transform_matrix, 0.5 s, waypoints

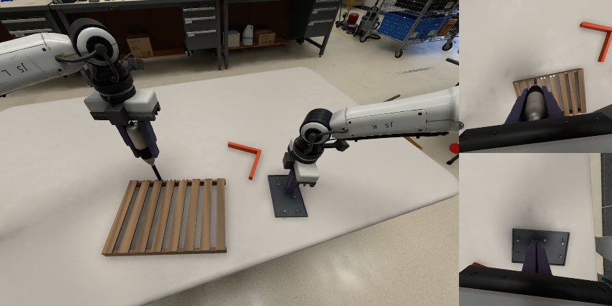R 463 -181 15, 0 0 -100, -100 4 0, 2. L 476 231 168, -3 0 -100, 0 -100 0, 36. Base. Head 1 48. Camera 149 2 533, 67 2 -74, 2 -100 0
right matrix: -0.036 -0.999 0.000 0.463 -0.999 0.036 -0.001 -0.181 0.001 0.000 -1.000 0.015; gripper: 0.002
left matrix: 1.000 -0.004 -0.027 0.476 -0.004 -1.000 -0.001 0.231 -0.027 0.001 -1.000 0.168; gripper: 0.036
base: 0.000 0.000 0.000
head: 0.023 0.838

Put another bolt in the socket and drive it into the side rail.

right matrix: 0.137 -0.991 -0.004 0.457 -0.990 -0.137 0.033 -0.170 -0.033 -0.001 -0.999 0.038; gripper: 0.000
left matrix: 1.000 -0.004 -0.028 0.476 -0.004 -1.000 0.001 0.230 -0.028 -0.001 -1.000 0.162; gripper: 0.026
